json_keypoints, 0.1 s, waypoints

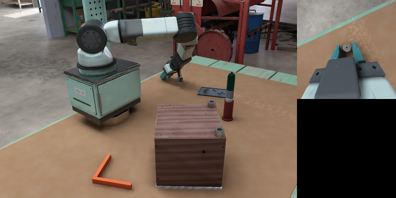R -56 496 23, -68 19 -71, 26 96 0, 38. Camera 890 -694 634, -61 66 -45, 75 66 -4
{"arm": {"points": [25.3, 473.3, 107.8, -63.9, 468.0, 22.6, -48.7, 523.8, 22.9]}}

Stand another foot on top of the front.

{"arm": {"points": [25.0, 473.1, 105.8, -64.1, 467.9, 20.5, -48.9, 523.7, 20.8]}}
